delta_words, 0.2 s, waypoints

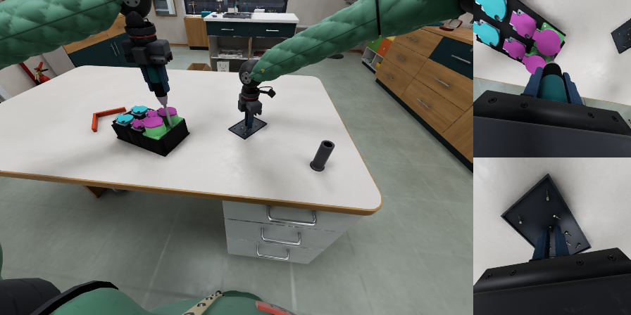R 53 437 622, 0 100 0, 41 0 -91, 11. L -237 232 526, 0 100 0, 99 0 -12, 36. Base. Camera 452, 0 72 70, 100 0 0

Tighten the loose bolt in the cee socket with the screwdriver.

R down 1 tipaway 0 open 1 L left 1 up 1 tipaway 0 close 6 B500500500
